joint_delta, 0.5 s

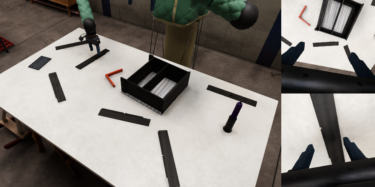R joints 65 76 -91 124 -109 69 59, 555 -400 824, 2 6 -100, -14 -99 -6, 72. L joints 96 35 -66 106 103 -115 75, 692 100 1340, 0 0 -100, 0 100 0, 110. Torso joints 719. Base. Camera 1524 628 1758, -59 -38 -71, -54 84 0

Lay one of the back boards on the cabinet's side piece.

R477490493473480476487483 B500500500
